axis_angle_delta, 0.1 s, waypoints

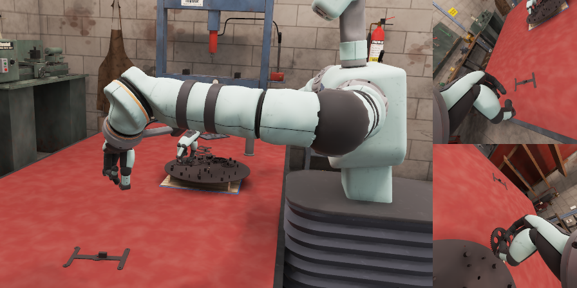R 515 -166 95, 4 0 -100, 52 86 3, 1, tips 15 30 90, 15 50 91, 5 38 53. L 490 443 231, 0 0 -100, -70 71 0, 7, tips 14 -25 90, 15 -53 91, 5 -37 62. Base. Camera 209 1106 501, 16 -96 -25, -98 -17 5

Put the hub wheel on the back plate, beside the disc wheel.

right position: 0.3 -2.7 0.0; rotation: -0.49 0.09 -0.87 0.7; gripper: 0.0; thumb: 0.1 0.5 -0.2; index: 0.1 -0.5 -0.2; middle: 0.0 0.0 0.0
left position: 0.0 0.0 0.0; rotation: -0.48 -0.79 0.38 0.1; gripper: 0.8; thumb: 0.0 0.0 0.0; index: 0.0 0.0 0.0; middle: 0.0 0.0 0.0
base: 0.0 0.1 0.0
